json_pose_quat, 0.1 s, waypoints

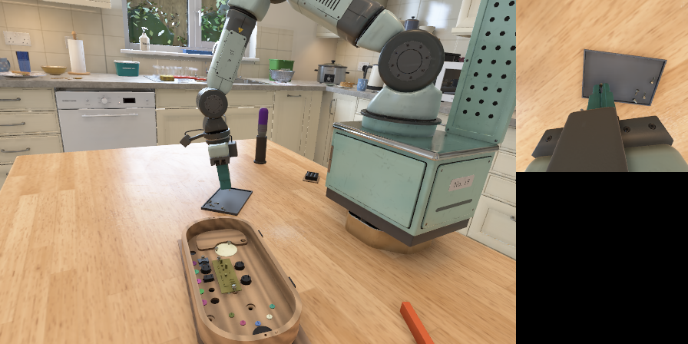R 277 -320 34, -17 8 -98, 43 90 0, 5. Camera 606 414 370, -47 -81 -35, -87 48 7
{"arm": {"position": [0.277, -0.320, 0.034], "rotation": [0.092, -0.218, -0.971, -0.020], "gripper": 0.005}}

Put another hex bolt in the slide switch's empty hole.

{"arm": {"position": [0.277, -0.320, 0.030], "rotation": [0.091, -0.216, -0.972, -0.020]}}
